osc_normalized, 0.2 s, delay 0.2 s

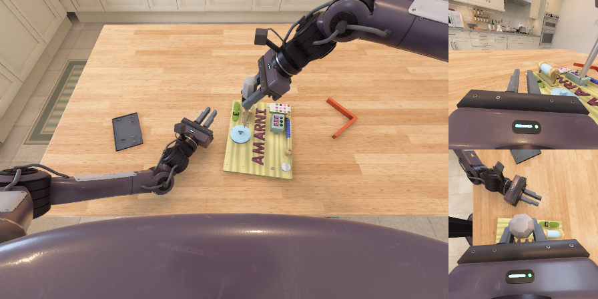R 500 -62 218, 0 57 -82, 100 0 0, 34. L 557 45 80, 87 -50 1, -50 -87 0, 16. Base. Head 0 62. Camera 120 -1 636, 47 0 -88, 0 -100 0

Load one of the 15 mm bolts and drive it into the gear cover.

[-0.010, -0.016, -0.094, 0.000, 0.000, 0.000, 1.00, 0.000, 0.000, 0.000, 0.000, 0.000, 0.000, 0.71, 0.000, 0.000, 0.000, 0.000, 0.000]
